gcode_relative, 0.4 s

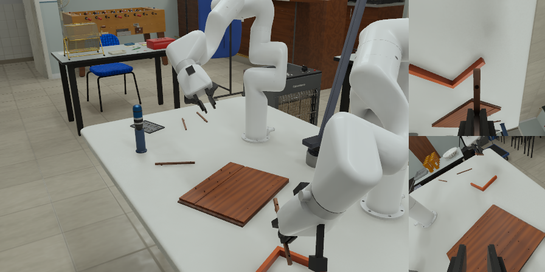R 421 -113 285, -1 84 -54, 88 -25 -40, 24. L 545 457 177, 0 -56 -83, 94 -29 20, 6. Camera 1018 978 688, -44 -81 -39, -88 48 -3

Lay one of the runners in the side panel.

T1 G91 G1 X12.8 Y1.8 Z-20.2 A12.2 B29.5 C-9.5 S24.1
T2 G91 G1 X-10.0 Y-79.5 Z12.1 A-9.8 B-8.9 C-8.9 S0.0
